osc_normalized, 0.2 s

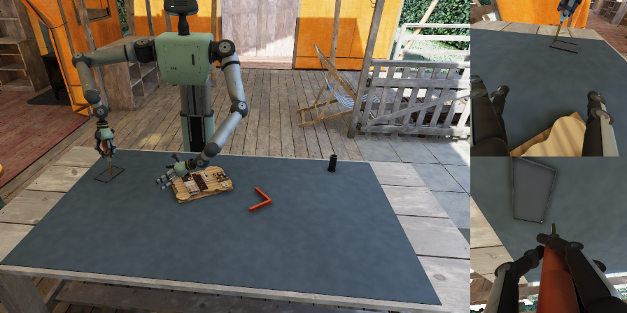R 481 -379 156, 33 6 -94, -2 100 6, 25, tips 0 -13 143, 23 -9 143, 0 29 148, -23 -2 145. L 531 -49 85, 0 -91 -42, -100 1 0, 126, tips 0 76 145, 23 -102 130, 0 -74 147, -23 -102 129. Base. Camera 1805 460 987, -85 -9 -52, -10 100 0

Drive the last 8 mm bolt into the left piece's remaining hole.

[-0.083, -0.008, -0.010, 0.229, -0.081, -0.534, 0.84, 0.000, 0.000, 0.000, 0.000, 0.000, 0.000, 0.000, 0.000, 0.000, 0.000, 0.000, 0.000, 0.000, 0.000, 0.000, 0.000, 0.000, 0.000, -1.00, 0.000, 0.000, 0.000, 0.000, 0.000, 0.000, 0.000, 0.000, 0.000, 0.000, 0.000, 0.000, 0.000, 0.000, 0.000]
